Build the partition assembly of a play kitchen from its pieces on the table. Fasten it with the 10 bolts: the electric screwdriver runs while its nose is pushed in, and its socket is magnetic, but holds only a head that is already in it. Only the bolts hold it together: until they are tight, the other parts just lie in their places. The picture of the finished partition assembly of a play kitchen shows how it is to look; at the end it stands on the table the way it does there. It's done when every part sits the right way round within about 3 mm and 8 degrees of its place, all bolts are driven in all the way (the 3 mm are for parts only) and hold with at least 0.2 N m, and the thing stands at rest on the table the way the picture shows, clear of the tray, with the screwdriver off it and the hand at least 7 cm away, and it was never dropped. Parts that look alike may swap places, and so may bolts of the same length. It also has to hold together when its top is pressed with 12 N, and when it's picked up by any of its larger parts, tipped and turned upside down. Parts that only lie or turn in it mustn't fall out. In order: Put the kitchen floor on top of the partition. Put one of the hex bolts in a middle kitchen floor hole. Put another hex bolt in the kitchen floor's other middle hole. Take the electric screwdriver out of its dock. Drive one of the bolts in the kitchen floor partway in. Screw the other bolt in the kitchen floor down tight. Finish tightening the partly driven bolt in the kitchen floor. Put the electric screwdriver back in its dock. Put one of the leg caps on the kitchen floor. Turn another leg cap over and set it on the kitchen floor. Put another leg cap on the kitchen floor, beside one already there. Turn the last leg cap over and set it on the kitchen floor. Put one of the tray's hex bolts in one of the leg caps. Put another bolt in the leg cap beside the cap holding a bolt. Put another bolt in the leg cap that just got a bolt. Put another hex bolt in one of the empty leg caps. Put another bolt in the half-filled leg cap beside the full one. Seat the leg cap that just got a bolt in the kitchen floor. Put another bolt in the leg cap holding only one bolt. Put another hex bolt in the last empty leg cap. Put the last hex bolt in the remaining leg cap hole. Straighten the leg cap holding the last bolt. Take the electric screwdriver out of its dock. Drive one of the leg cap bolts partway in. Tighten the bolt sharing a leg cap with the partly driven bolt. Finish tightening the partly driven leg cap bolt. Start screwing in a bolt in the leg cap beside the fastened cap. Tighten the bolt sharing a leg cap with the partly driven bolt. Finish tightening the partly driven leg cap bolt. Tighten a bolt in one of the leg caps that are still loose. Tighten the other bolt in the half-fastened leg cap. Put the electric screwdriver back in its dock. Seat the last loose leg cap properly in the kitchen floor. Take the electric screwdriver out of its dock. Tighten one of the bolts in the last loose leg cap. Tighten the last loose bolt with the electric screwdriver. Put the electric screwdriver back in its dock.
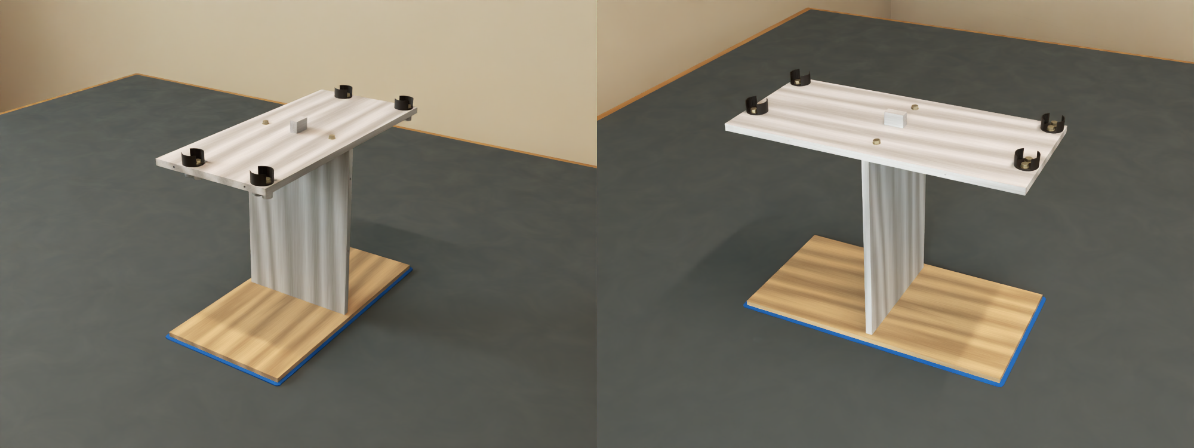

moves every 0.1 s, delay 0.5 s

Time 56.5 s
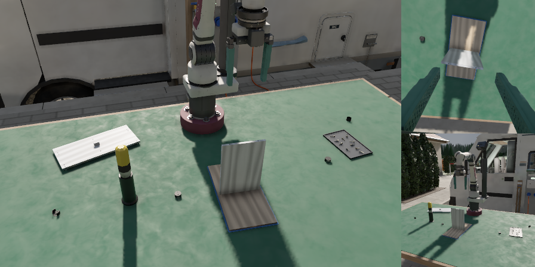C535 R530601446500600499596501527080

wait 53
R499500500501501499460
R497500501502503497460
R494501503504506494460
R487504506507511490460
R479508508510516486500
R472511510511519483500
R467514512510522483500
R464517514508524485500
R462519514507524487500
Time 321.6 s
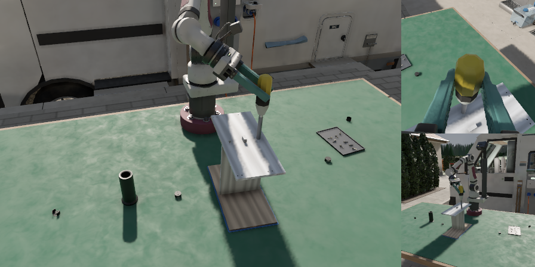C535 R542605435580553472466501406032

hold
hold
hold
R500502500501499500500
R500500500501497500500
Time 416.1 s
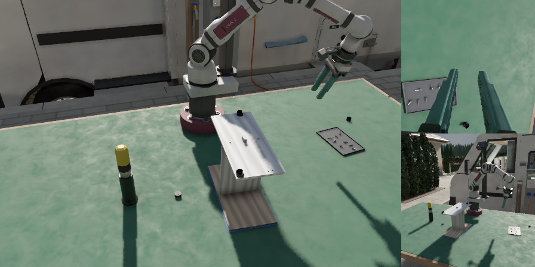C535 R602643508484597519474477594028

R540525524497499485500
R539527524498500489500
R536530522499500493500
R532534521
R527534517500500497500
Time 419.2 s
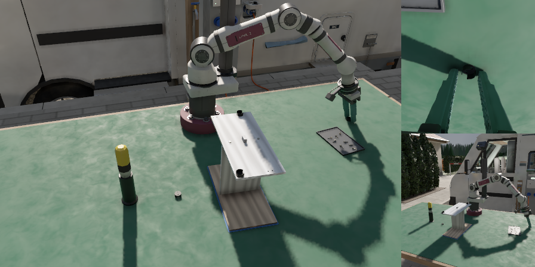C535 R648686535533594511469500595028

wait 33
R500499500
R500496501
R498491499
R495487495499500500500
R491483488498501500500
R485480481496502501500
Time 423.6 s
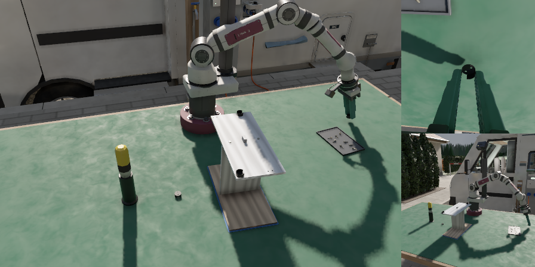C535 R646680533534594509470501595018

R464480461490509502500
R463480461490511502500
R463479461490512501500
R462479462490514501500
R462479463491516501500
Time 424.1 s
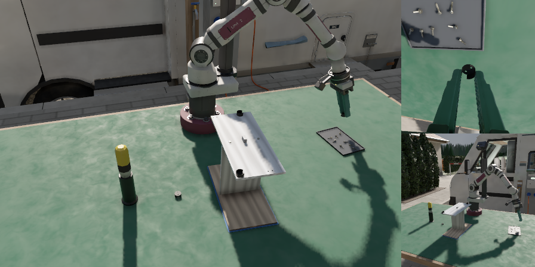C535 R631669515534594494478514597018

R462479462491519500500
R463479461491521499500
R463480460491523499500
R462482460492526498500
R461484460493529497500
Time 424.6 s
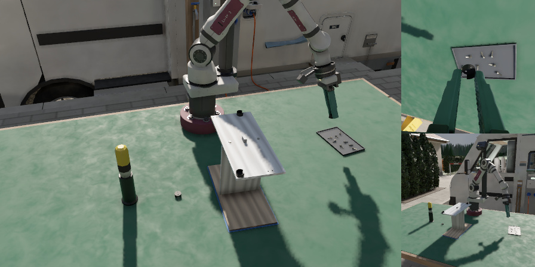C535 R611658495531591472497530595018

R462484460494530496500
R462485459496531495500
R464486457497532494500
R466486456497533493500
R467486457498533492500
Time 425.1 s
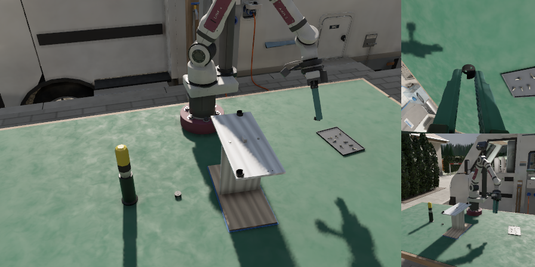C535 R591647474518585451534542584018

R468486457499532491500
R469487456500531491500
R470488455500530491500
R472490454501530490500
R473491454501529490500
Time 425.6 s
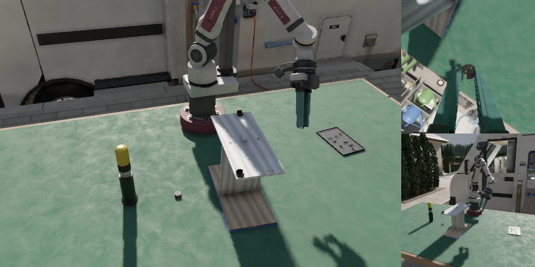C535 R572639451496582443578539550018

R473491455502528490500
R475493459502527489500
R477496462502527488500
R481501469502524490500
R487506477502519492500
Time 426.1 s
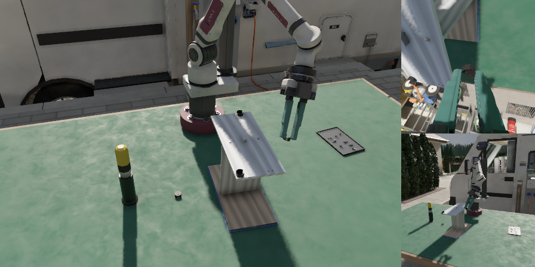C535 R554633425479586454598520493018

R493510486501512494500
R497513494501507497500
R499512498500503499500
R500508499
R500504499
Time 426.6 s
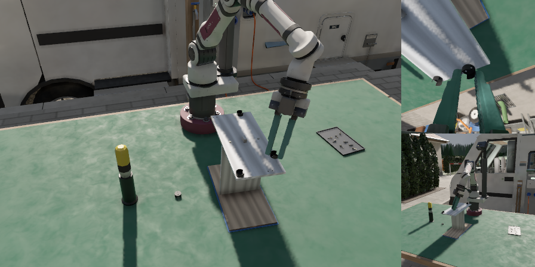C535 R543631406478593469588505452018

hold
hold
hold
hold
hold
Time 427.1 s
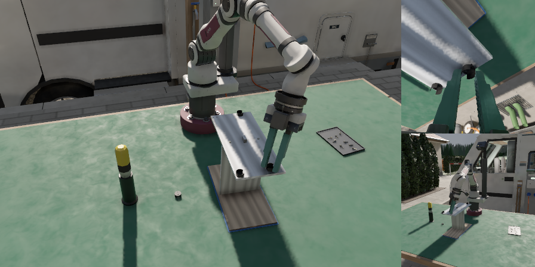C535 R541636403479594473581501442018

hold
hold
hold
hold
hold
hold
R500501501
R500503501
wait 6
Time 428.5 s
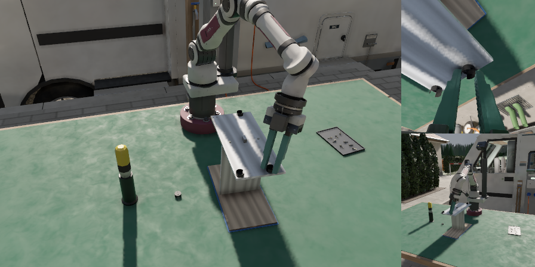C535 R541637403479594473581501442018

hold
hold
hold
hold
hold
R500500500500500500515
R500500500500500500510
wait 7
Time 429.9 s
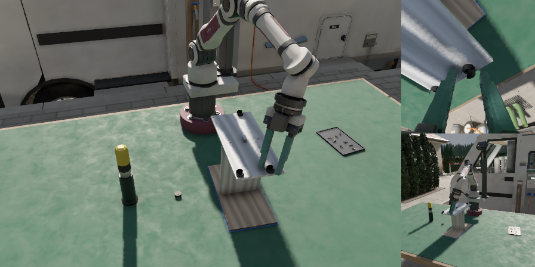C535 R541637403479594473581501442029

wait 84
R501497501
R501494501
R500490501500502499500
R498487501501506499500
R494486502501512498500
R488487503501518497500
R480490505502526497500
R474495507502531497500
R469499509502534497500
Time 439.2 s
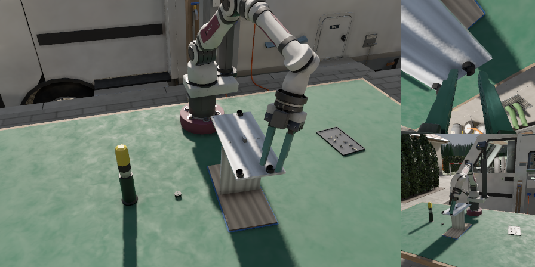C535 R541635403480594473581501441028

R466503512502536497500
R463507513502536498500
R461510514503536500500
R462515516503536501500
R464519517503536501500
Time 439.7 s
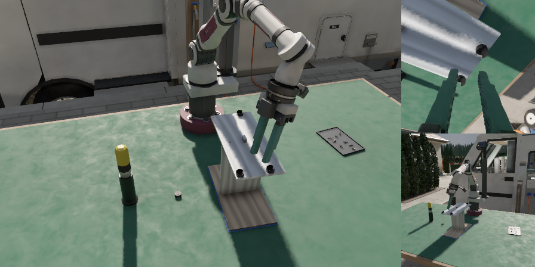C535 R533629405477596484552499415028

R464523516503535502500
R464527516504535503500
R466532517504535503500
R469535517504535504500
R472539516505534505500
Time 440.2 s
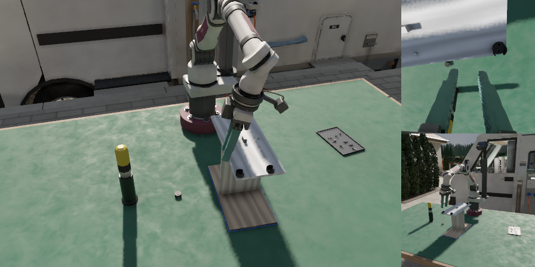C535 R511635414477597507480502402028

R476542514505532506500
R480543513504529506500
R485543512504526505500
R490541511503520504500
R494536509502514503500
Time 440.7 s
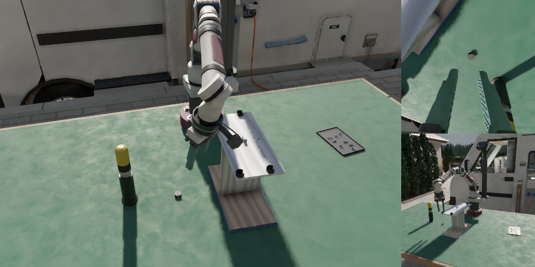C535 R494649422483595526428506431028

R497528506501507502500
R499521503500503501500
R499513502
R499507501
R500503500
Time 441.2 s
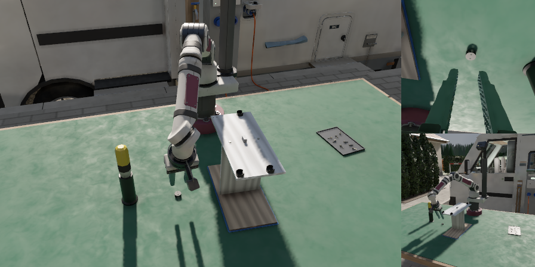C535 R484674430492591541402501478028

hold
hold
hold
hold
hold
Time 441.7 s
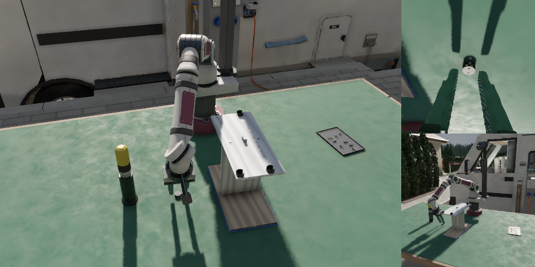C535 R483683431493590543401500483028

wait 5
R500502500
R499506501500499500500
R499508501
R499506500
R500504499
R500502500
hold
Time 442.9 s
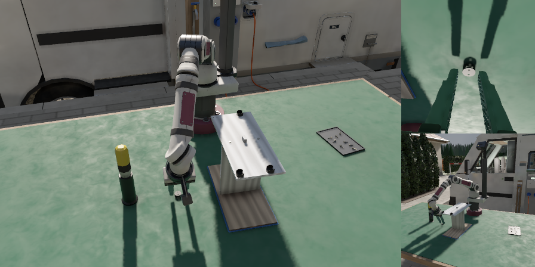C535 R483684432493590542402500482028

hold
R500500500500500500471
hold
hold
hold
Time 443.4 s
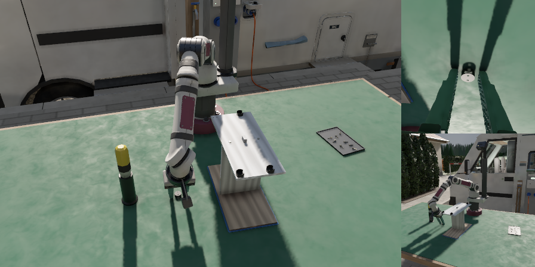C535 R483686432492590542402500482028

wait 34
R500498500
R500494500
R501489501500497499500
R501483502501493498500
R503475502502487496500
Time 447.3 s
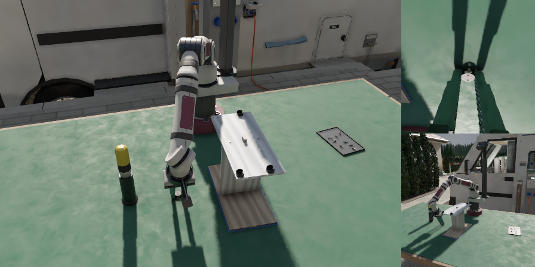C535 R483686432492590542402500482019

R505468503504481493500
R508462506505474491500
R511458507506469490500
R514455508507466490500
R516455509508465490500
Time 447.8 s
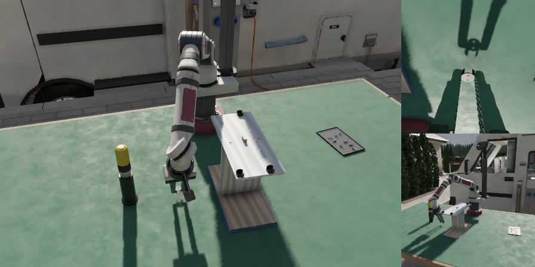C535 R483678432491590542404504471019

R519457509508465490500
R522460508509466490500
R524464508509466491500
R525467508509465492500
R525470507510465493500
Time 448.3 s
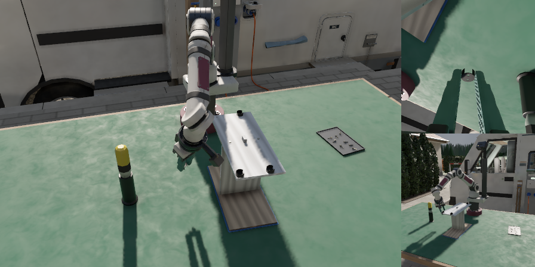C535 R489658435483589542432521430019

R526474506511466493500
R527478506511466493500
R527482507511465494500
R527485507511465495500
R528488506511466496500
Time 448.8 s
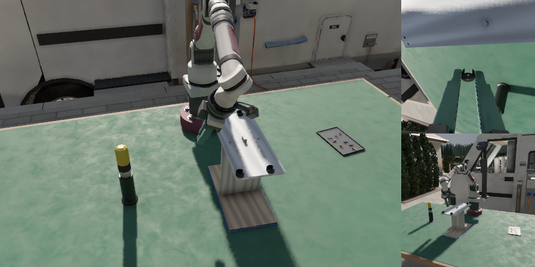C535 R501638439470587540492539408019

R529491504512466497500
R529495504512466497500
R529498504512466498500
R530500504512466499500
R529503503513466499500
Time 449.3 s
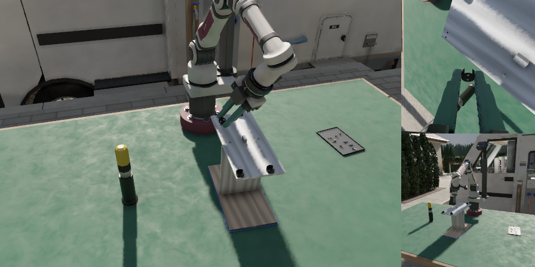C535 R516627442454583531552554433019

R528506502513466500500
R528509502513467502500
R528511503513467503500
R527513503513466503500
R526514503513466504500
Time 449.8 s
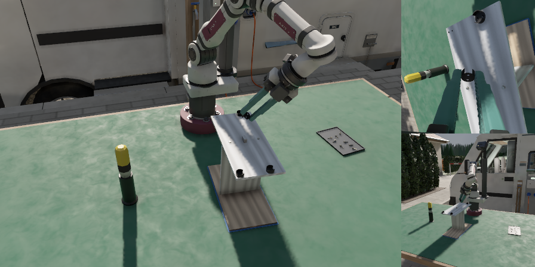C535 R534626445440579514579561498019

R525517502513467505500
R524520501513467506500
R523523500512467507500
R523525500512467508500
R522528500512467509500
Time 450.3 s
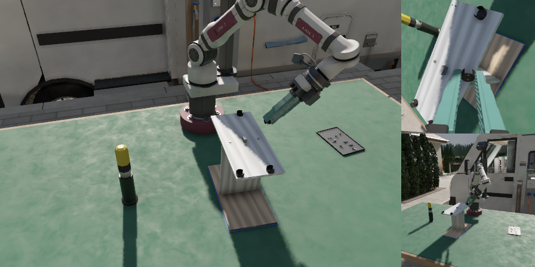C535 R549632446433573492557559558019

R520529500511467510500
R519530500511467511500
R518532501510468512500
R515535500510468513500
R513537499509468513500
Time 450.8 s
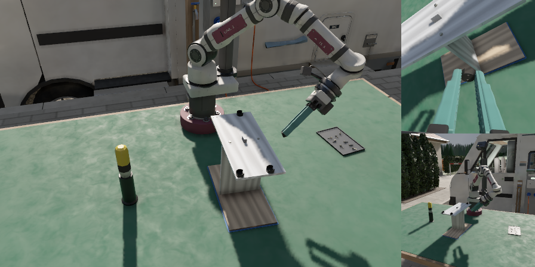C535 R561645447434567466500545589019

R510538499508469513500
R508538500507472513500
R505536500506478511500
R503532500504484507500
R501525500502490504500
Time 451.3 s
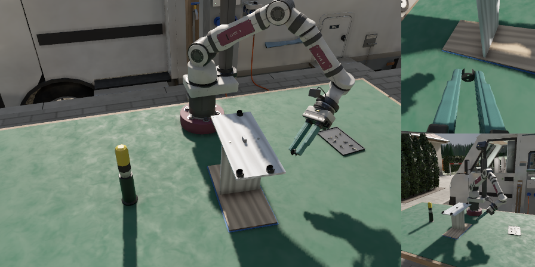C535 R569661447444561444445523580019

R501518500
R500511500501499500500
R500507500
R499504500
R500503500
